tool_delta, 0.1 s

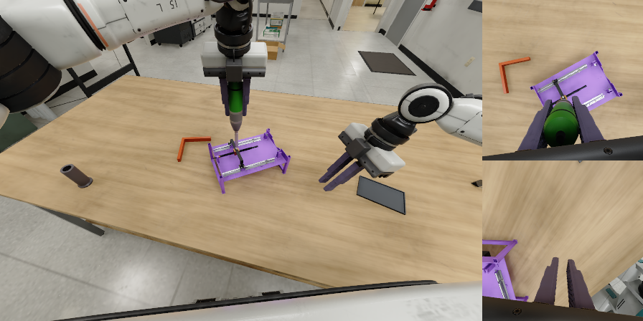R 246 406 259, -29 95 -4, 22 3 -97, 16. L -15 268 414, -1 98 21, 100 1 1, 36. Base. Head -5 50. Camera 540, 0 76 65, 100 0 0

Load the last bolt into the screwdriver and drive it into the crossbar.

R526507483495519480500 L500500500500500500464 B500500500
